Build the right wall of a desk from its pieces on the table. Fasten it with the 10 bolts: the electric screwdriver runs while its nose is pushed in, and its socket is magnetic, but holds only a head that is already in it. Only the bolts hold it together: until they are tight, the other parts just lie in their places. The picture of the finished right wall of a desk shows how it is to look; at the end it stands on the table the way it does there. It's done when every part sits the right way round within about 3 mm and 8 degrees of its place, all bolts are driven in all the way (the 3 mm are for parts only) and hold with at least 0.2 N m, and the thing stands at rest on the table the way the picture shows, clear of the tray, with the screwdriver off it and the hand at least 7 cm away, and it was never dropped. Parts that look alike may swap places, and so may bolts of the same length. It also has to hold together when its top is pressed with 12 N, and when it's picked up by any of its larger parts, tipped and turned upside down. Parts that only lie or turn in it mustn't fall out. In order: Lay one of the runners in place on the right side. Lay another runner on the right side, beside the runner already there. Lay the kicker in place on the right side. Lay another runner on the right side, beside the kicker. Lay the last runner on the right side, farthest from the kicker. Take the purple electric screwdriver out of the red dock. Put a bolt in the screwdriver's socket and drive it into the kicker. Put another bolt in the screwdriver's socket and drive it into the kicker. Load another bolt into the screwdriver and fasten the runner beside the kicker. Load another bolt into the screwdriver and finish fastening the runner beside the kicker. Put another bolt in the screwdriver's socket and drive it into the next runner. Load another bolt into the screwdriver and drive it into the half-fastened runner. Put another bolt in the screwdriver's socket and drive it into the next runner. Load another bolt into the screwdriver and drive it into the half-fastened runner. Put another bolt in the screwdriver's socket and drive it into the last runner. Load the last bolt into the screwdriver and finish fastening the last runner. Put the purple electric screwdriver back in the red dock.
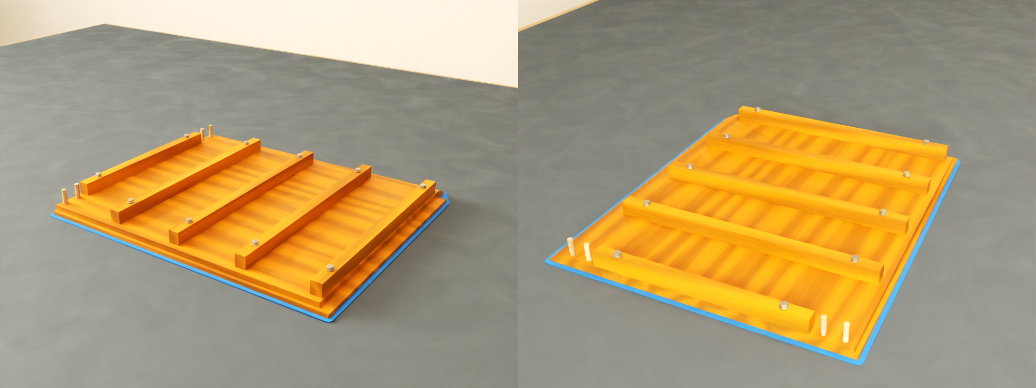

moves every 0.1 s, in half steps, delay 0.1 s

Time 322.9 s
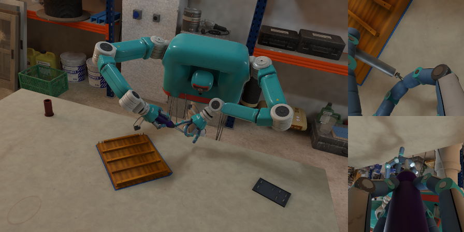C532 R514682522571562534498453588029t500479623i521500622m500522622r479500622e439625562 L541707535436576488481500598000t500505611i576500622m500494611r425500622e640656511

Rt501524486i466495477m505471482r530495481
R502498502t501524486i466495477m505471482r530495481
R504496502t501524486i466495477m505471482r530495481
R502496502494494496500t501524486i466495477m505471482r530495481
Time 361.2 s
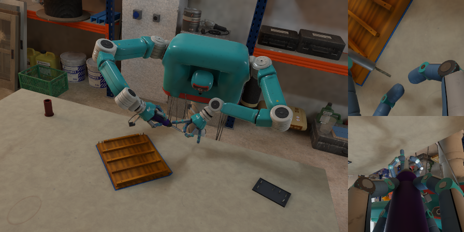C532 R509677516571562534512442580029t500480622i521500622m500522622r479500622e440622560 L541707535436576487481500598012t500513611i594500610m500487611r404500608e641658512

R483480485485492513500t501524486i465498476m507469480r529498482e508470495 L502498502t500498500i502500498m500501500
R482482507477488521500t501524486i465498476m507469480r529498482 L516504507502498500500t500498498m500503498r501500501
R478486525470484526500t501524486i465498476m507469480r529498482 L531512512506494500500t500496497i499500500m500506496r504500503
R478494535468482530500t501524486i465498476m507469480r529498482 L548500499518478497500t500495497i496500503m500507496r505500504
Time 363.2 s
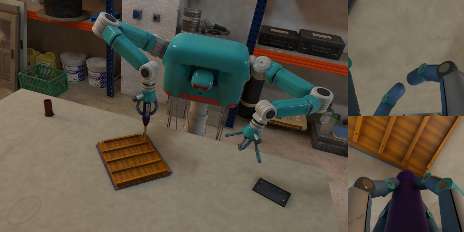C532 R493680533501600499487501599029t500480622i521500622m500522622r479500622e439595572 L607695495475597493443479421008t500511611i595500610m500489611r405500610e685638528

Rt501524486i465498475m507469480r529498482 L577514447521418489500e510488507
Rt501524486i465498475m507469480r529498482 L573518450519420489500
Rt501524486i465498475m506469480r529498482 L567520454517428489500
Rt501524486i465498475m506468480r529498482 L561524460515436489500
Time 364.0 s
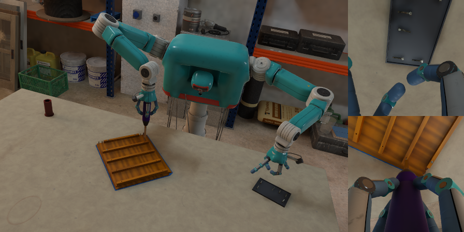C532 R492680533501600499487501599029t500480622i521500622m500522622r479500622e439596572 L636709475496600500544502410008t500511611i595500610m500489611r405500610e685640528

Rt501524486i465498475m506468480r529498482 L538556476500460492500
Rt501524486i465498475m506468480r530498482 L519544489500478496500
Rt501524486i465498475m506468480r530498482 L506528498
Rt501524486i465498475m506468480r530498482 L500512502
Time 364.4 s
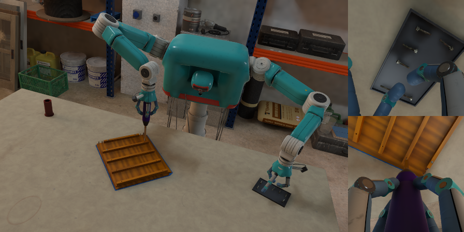C532 R493680533501600499487501599029t500480622i521500622m500522622r479500622e439596572 L641719472499600500561501421008t500511611i595500610m500489611r405500610e683645527

Rt501524486i465498475m506468480r530498482 L500502502
Rt501524486i465498475m506468480r530498482
Rt501524486i465498475m506468480r530498482
Rt501524486i465498475m506468480r530498482
Rt501524486i465498475m506468480r530498482
Rt501524486i465498475m506468480r530498482
Rt501524486i465498475m506468480r530498482
Rt501524486i465499475m506468480r530498482
Rt501524486i465499475m506468480r530498482
Rt501524486i465499475m506468480r530498482
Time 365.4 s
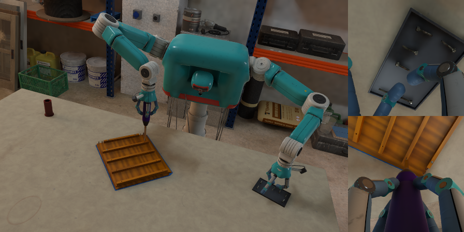C532 R493680533501600499487501599029t500480622i521500622m500522622r479500622e439596572 L641720472499600500561500420008t500511611i595500610m500489611r405500610e683646527

Rt501524486i465499475m506468480r530498482
Rt501524486i465499475m506468480r530498482
Rt501524486i465499475m506468480r530498482
Rt501524486i465499475m506468480r530498482
Rt501524486i465499475m506468480r530498482
Rt501524486i465499475m506468480r530498482
Rt501524486i465499475m506468480r530498482
Rt501524486i465499475m506468480r530498482
Rt501524486i465499475m506468480r530498482
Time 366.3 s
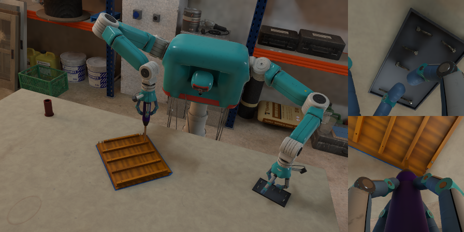C532 R493680533501600499487501599029t500480622i521500622m500522622r479500622e439596572 L641720472499600500561500420008t500511611i595500610m500489611r405500610e683646527

Rt501524486i465499475m506468480r530498482
Rt501524486i465499475m506468480r530498482
Rt501524486i465499475m506468480r530498482
Rt501524486i465499475m506468480r530498482
R502498502t501524486i465499475m506468480r530498482 L500500502
R502502502t501524486i465499475m506468480r530498482 L500506502
R500504502t501524486i465499475m506468480r530498482 L500516502498500498500
R500504502t501524486i465499475m506468480r530498482 L500524504496500498500
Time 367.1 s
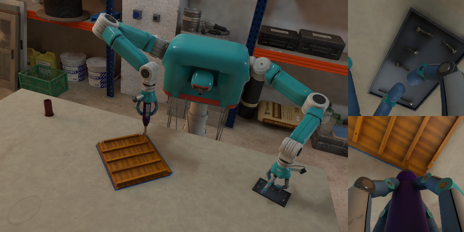C532 R493681533501600499487501599029t500480622i521500622m500522622r479500622e439597572 L641721472500600500561500420008t500511611i595500610m500489611r405500610e682647527

R500502500t501524486i465499475m506468480r530498482 L500526504496500498500
R500500500t501524486i465499475m506468479r530499481 L500520502
Rt501524486i465499475m506468479r530499481 L502512500
R502498502t501524486i465499475m506468480r530499482 L502508502
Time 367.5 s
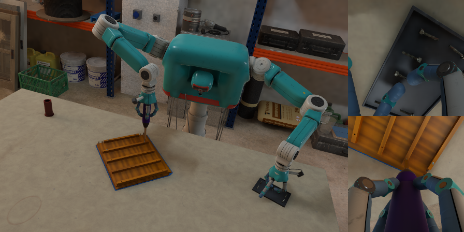C532 R492683533501600499487501599029t500480622i521500622m500522622r479500622e439597571 L640727472501600498560498420008t500511611i595500610m500489611r405500610e681649527

Rt501524486i465499475m506468480r530499482 L500504504
R500496502t501524486i465499475m506468479r530499481 L500502502
R500496502t501524486i465499475m506468479r530499481
R500498502t501524486i465499475m506468479r530499481
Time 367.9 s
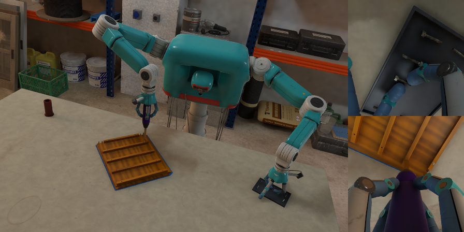C532 R493683533501600499487501599029t500480622i521500622m500522622r479500622e439598571 L641728472501600498560498420008t500511611i595500610m500490610r405500610e681650527

Rt501524487i465499475m506468480r530499482 Lm500499501
Rt501524487i465499475m506468480r530499482
Rt501524487i465499475m506468480r530499482 Lt500501501
Rt501524486i465499475m506468480r530499482 Lm500498502
Rt501524486i465499475m506468480r530499482
Rt501524486i465499475m506468480r530499482
R502498502t501524486i465499475m506468480r530499482
R502502502t501524486i465499475m506468480r530499482 Lt500498501m500501502
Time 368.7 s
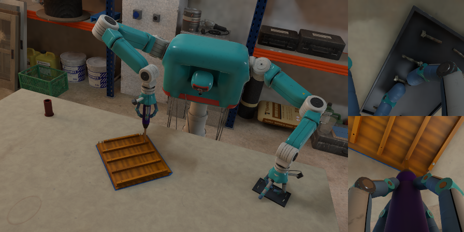C532 R493684533501600499487501599029t500480623i521500622m500522622r479500622e439598571 L641728472501600498560498420008t500511611i595500610m500489610r405500610e681650527

R500504502t501524486i465499475m506468480r530499482 Lt500496501m500504501
R500504500t501524486i465499475m506468480r530499482 Lt500495500
R502504500t501524486i465499475m506468480r530499482e504498494 Lt500495500m500505500
R502504502t501524486i465499475m506468480r530499482 Lt500496500m500505500
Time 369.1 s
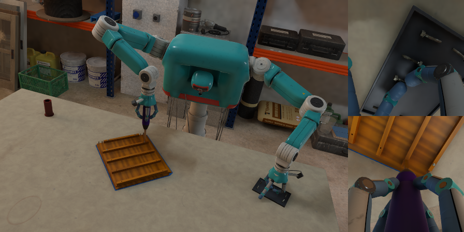C532 R493686533501600499487501599029t500480623i521500622m500522622r479500622e439599570 L641728472501600498560498420000t500506611i595500610m500493611r405500610e681650527

R500504502t501524486i465499476m506468480r530499482 Lt500499499i501500499m500502498r499500499
R500506502t501524486i466499476m506468480r530499482 L500502502t500498497i499500501m500505496r501500501
R500508502t501524486i465499476m506468480r530499482 Li497500502m500504496r503500502
R500508502t501524486i465499476m506468480r530499482 Lt500496498i497500503m500505497r503500503
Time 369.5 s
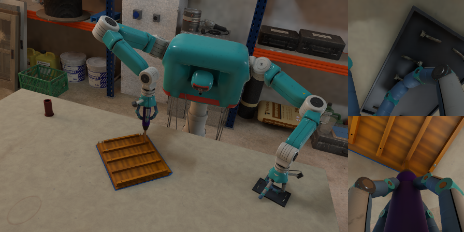C532 R493687533501600499487501599029t500480623i521500622m500522622r479500622e440599569 L641728472501600498560497420000t500506610i594500611m500494610r407500611e681650527

Rt501524486i466499477m506468480r530499482 Li497500502r503500502
Rt501524486i466499477m506468480r530499482 Li495500504m500506497r505500504
R498506504t501524486i466499477m506468480r530499482 Li495500504r505500504
Rt501524486i466499476m506468480r530499482 Li494500504r505500503
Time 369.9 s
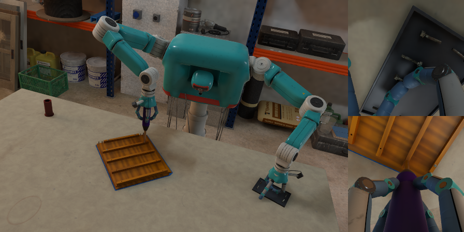C532 R493687533501600499487501599029t500480623i521500622m500522622r479500622e440599569 L641728472501600498560497420000t500505611i590500614m500494610r410500614e681650527

Rt501524486i466499476m506468479r530499481 Li498500502r502500501
R500506502t501523487i466499477m506468480r530499482 Lt500496497r502500501
Rt501523486i466499477m506468479r530499481 Li496500502r505500503
R500506502t501524486i466499477m506468480r530499482 Li497500502
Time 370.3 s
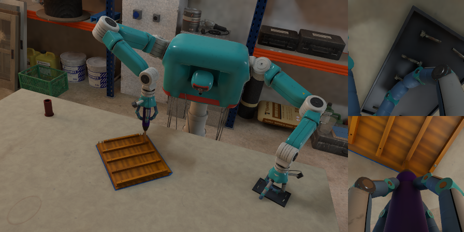C532 R493687533501600499487501599029t500480623i521500622m500522622r479500622e440599569 L641728472501600498560497420000t500505611i589500614m500494611r412500615e681650527

Rt501524486i466499477m506468480r530499482 Li496500503r506500504
Rt501523487i466499478m506468480r530499482 Li494500504
Rt501523487i466499478m506468480r530499482 Lt500495496i495500504m500507495
Rt501523487i466499478m506468480r530499482 Li496500503
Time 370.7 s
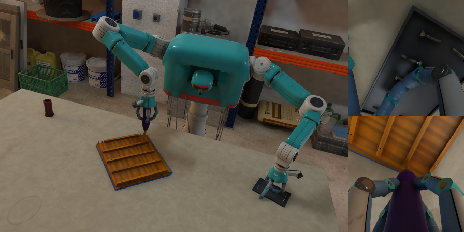C532 R493687533501600499487501599029t500480623i521500622m500522622r479500622e440599569 L641728472501600497560497420000t500505611i588500615m500494611r413500616e681650527

R500506502t501523486i466499477m506468479r530499481 Li495500503
Rt501524486i466499477m506468479r530499481 Li496500502
Rt501523487i466499478m506468480r530499482
R498506502t501523487i466499478m506468480r530499482 Li494500504
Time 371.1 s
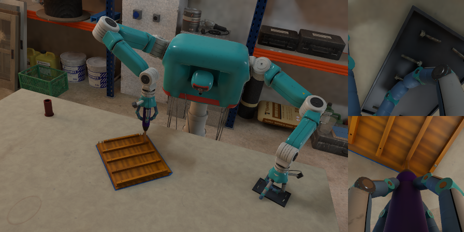C532 R493688533501600499487501599029t500480623i521500622m500522622r479500622e440599569 L641728472501600497560497420000t500505611i588500615m500494611r413500616e681650527

Rt501523487i466499478m506468480r530499482 Li494500504
Rt501523487i466499478m506468480r530499482
Rt501523487i466499478m506468480r530499482
Rt501523486i466499477m506468479r530499481
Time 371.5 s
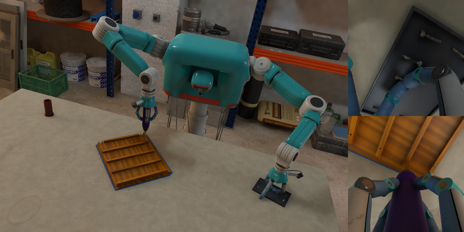C532 R493688533501600499487501599029t500480623i521500622m500522622r479500622e440599569 L641728472501600497560497420000t500505611i588500615m500494611r413500616e681650527

Rt501523486i466499477m506468479r530499481
Rt501523487i466499478m506468480r530499482
Rt501523487i466499478m506468480r530499482
Rt501523487i466499478m506468480r530499482
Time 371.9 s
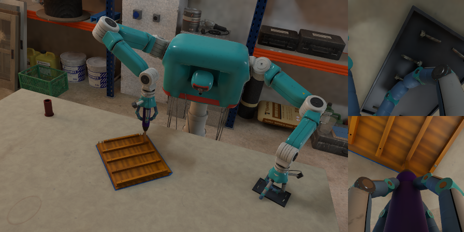C532 R493688533501600499487501599029t500480623i521500622m500522622r479500622e440599569 L641728472501600498560497420000t500505611i588500615m500494611r413500616e681650527

Rt501523486i466499477m506468479r530499481
R500504502t501524486i466499477m506468479r530499481
Rt501523487i466499478m506468480r530499482
Rt501523487i466499478m506468480r530499482
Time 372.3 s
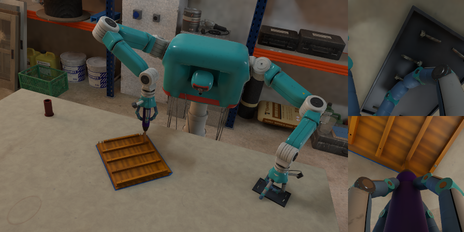C532 R493688533501600499487501599029t500480623i521500622m500522622r479500622e440599569 L641728472501600498560497420000t500505611i588500615m500494611r413500616e681650527

Rt501523487i466499478m506468480r530499482
Rt501524486i466499477m506468479r530499481
Rt501524486i466499477m506468479r530499481
Rt501523487i466499478m506468480r530499482
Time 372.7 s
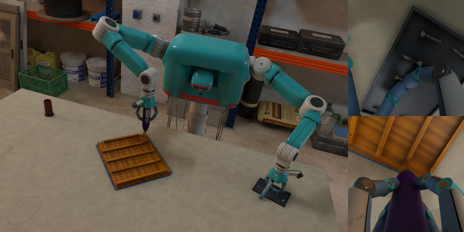C532 R493688533501600499487501599029t500480623i521500622m500522622r479500622e440599569 L641728472501600498560497420000t500505611i588500615m500494611r413500616e681650527

Rt501523487i466499478m506468480r530499482
Rt501523487i466499478m506468480r530499482
Rt501524486i466499477m506468479r530499481
Rt501524486i466499477m506468479r530499481 L500496502
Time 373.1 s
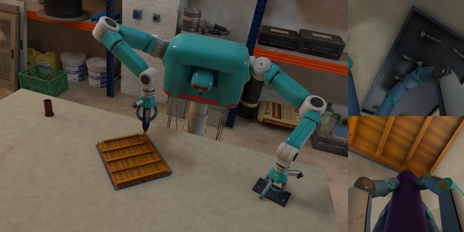C532 R493688533501600499487501599029t500480623i521500622m500522622r479500622e440599569 L641728472501600498560497420000t500505611i588500615m500494611r413500616e681650527

R500504502t501523487i466499478m506468480r530499482 L500490502
Rt501523487i466499478m506468480r530499482 L498474504500502500500i494500504r506500503
Rt501523486i466499477m506468479r530499481 L492456505500506500500t500495497i494500503r505500503
Rt501524486i466499477m506468479r530499481 L477442515498522504500i496500502r505500503
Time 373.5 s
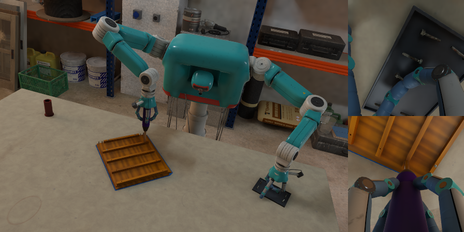C532 R493688533501600499487501599029t500480623i521500622m500522622r479500622e440599569 L640725472501600498560498420000t500505611i583500619m500494611r418500619e682647527

R500504502t501524486i466499477m506468479r530499481 L460438526498542508500i497500501r505500502
Rt501523487i466499478m506468480r530499482 L450438535497554510500i496500502r503500501
R498504502t501523487i466499478m506468480r530499482 L445440539495560510500r502500501
Rt501524486i466499477m506468479r530499481 L443448541493562510500i497500501r502500501
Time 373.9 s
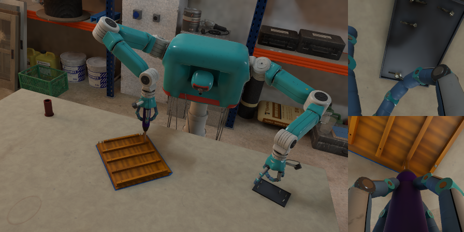C532 R493688533500600499487501599029t500480623i521500622m500522622r479500622e440600569 L631712478494600496531498405000t500505611i578500621m500494611r423500621e685641529

R500504502t501524486i466499477m506468479r530499481 L441454540489564509500m500508494
Rt501523486i466499477m506468479r530499481 L437460544487568509500
R500504504t501523487i466499478m506468480r530499482 L431466550485574509500e496488496
R500504504t501524486m506468479r530499481 L423470551481580511500
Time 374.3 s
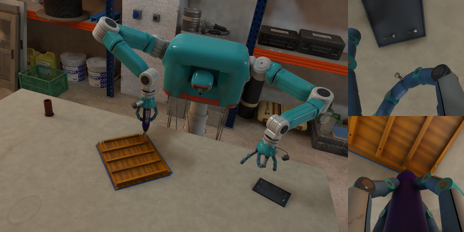C532 R493688532501600499487501599029t500480622i521500622m500522622r479500622e440599568 L618703487485599493481490402000t500505611i575500622m500494611r425500622e686638529

Rt501524486m506468479r530499481 L417470551479586511500
Rt501523486m506468479r530499481 L417476553477586511500
Rt501523487i466499478m506468480 L415480553477588511500
R500504504t501524486m506468479r530499481 L415484553473586510500
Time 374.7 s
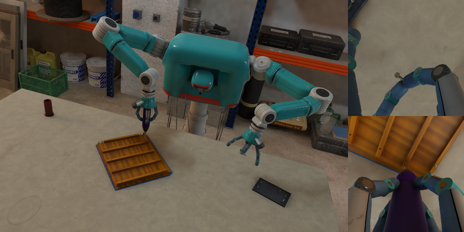C532 R493688533500600499487501599029t500480622i521500622m500522622r479500622e440599568 L599698498472596491429473436000t500505611i575500622m500494611r425500622e681640525

Rt501524486m506468479r530499481 L414486557467584508500
Rt501523486m506468479r530499481 L412486559463582508500e456512469
Rt501523487i466499478m506468480 L412488559461580508500
Rt501523487i466499478m506468480 L414492559457580509500
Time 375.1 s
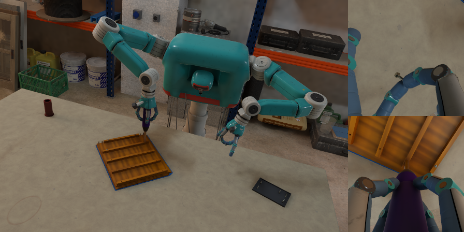C532 R493689533500600499487501599029t500480622i521500622m500522622r479500622e440600568 L580696510460591489408460498000t500505611i575500622m500494611r425500622e671643519

R500504502t501524486m506468479r530499481 L416498557457578509500
Rt501524486m506468479r530499481 L421504553459574508500
Rt501523486m506468479r530499481 L427508550462568506500
Rt501523487i466499478m506468480 L435514544464562506500e441514482
